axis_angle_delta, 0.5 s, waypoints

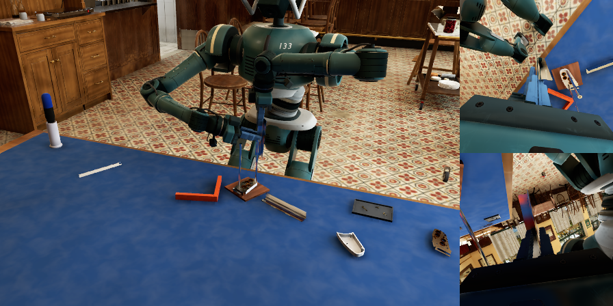R 285 35 137, -50 81 -30, -87 -47 16, 14. L 289 43 195, -14 -10 -99, 87 47 -17, 0. Base. Camera 1423 457 670, -81 -37 -44, -42 91 1

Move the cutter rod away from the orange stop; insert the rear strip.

right position: 3.3 -5.1 1.5; rotation: -0.57 -0.26 -0.78 3.2
left position: 0.1 -0.1 0.0; rotation: 0.27 -0.63 0.73 0.7
base: 0.0 0.0 0.0
